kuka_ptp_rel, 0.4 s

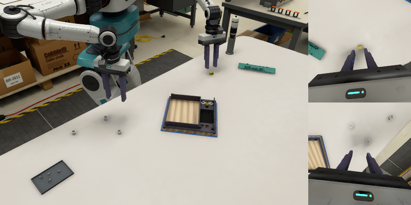R joints 88 115 -104 139 -101 79 117, 211 -423 96, 1 0 -100, -100 4 -1, 56. L joints 80 15 -95 74 81 -70 9, 539 24 47, 10 -14 -99, -78 -63 1, 36. Torso joints 352. Base. Camera 617 -1194 718, -24 76 -61, 96 29 -1

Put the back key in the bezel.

R: PTP_REL {A1 4.85, A2 4.61, A3 -9.91, A4 -2.59, A5 -5.36, A6 -2.19, A7 20.21}
R: GRIP(46.0)
L: PTP_REL {A1 -1.62, A2 -0.34, A3 0.05, A4 -1.04, A5 -1.19, A6 0.87, A7 -0.47}
SET_torso({t1 13.2})
